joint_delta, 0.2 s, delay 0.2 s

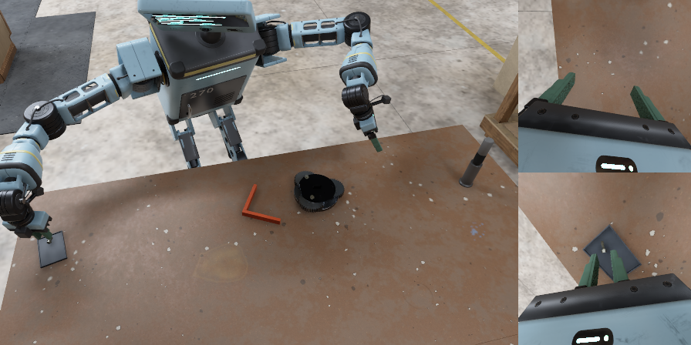R joints 83 83 -55 61 -91 95 8, 378 -706 56, -15 9 -98, 51 86 0, 23. L joints 144 58 -123 105 -112 81 -73, 560 436 116, 27 43 -86, 85 -53 1, 101. Torso joints 346. Base. Camera 1313 -437 1078, -61 32 -73, 47 88 -1

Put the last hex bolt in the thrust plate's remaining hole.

R488492496487502483493500 L500501501499503499497500 B500500500
